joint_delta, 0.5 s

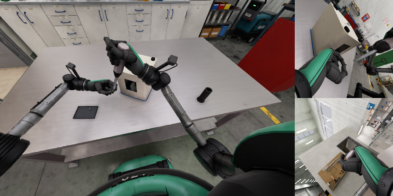R joints 18 11 -21 115 118 -34 3, 435 46 361, -27 89 36, 92 13 37, 0, tips 36 65 102, 20 36 70, 5 35 71, -9 30 68, -21 28 67. L joints 53 30 -49 59 129 -85 -2, 478 67 120, -79 -61 -11, -62 76 20, 0, tips 18 -41 105, 19 -54 107, 7 -45 63, -10 -43 56, -22 -42 51. Torso joints 228. Base. Camera 139 -17 509, 57 -15 -81, -22 -98 3

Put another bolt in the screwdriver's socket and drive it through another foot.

R500501498500497500499500t497507495i502506482m499507485r499510480l498513481 L492504504513503510503500t501496498i501504498m500500500r499500500l500500500 B500500500
